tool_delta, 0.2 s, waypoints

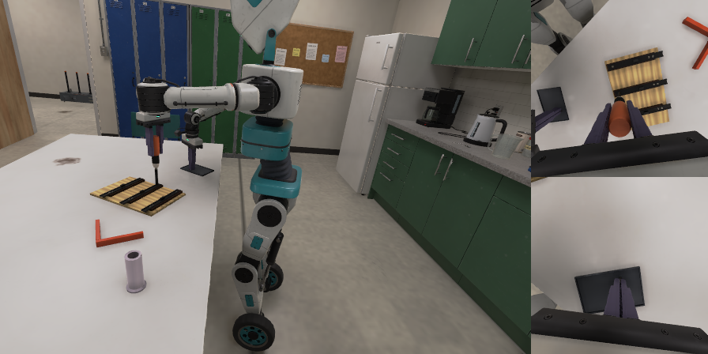R -329 563 1338, 0 100 0, -69 0 72, 2. L -416 402 1081, -1 100 1, -46 0 -89, 35. Base. Camera 578, 4 40 92, 99 -11 0

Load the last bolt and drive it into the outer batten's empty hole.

R500500502500500500498 L501500509500500500490 B500500500
